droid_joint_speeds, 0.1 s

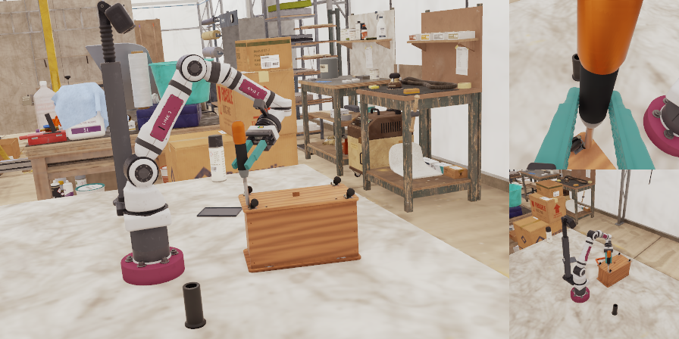R joints -6 27 97 -86 139 -82, 253 -97 293, -65 -59 -48, -66 75 -3, 29. Camera -60 -1504 608, 23 95 -22, 96 -25 -8

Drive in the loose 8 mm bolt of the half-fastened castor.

[0.00, -0.02, -0.01, -0.04, 0.04, -0.05, 0.99]
